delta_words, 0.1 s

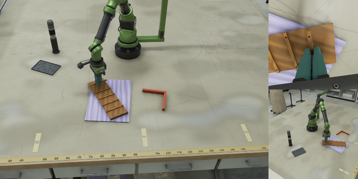R -173 1034 1162, 0 100 0, -49 0 87, 7. Camera 1079, 2 68 73, 100 -2 0

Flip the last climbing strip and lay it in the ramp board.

R left 1 down 7 close 7
